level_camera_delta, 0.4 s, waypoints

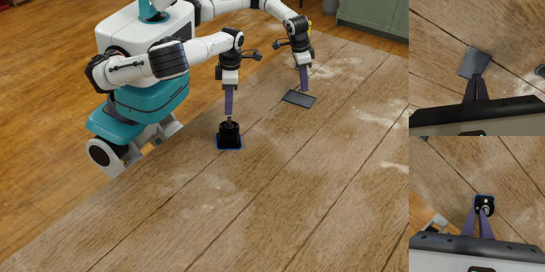R 76 865 1174, 0 100 1, -3 1 -100, 13. L 378 932 1400, 22 97 -4, -2 5 100, 4. Base. Camera 982, 0 64 77, 100 0 0

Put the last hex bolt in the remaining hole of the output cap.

R510460500506563504505 L460460460475473519497 B500500501
